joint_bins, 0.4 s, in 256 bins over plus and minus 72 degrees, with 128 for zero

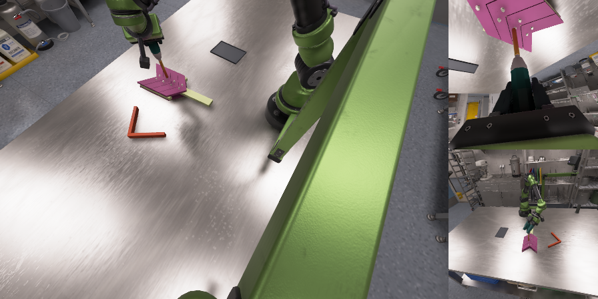R joints -34 29 -7 94 -68 64 84, 503 106 938, 50 -50 -71, 70 71 -1, 36. Camera 11 450 1282, 21 -34 -92, -85 -52 0

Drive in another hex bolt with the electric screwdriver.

128 128 128 128 128 128 128 4
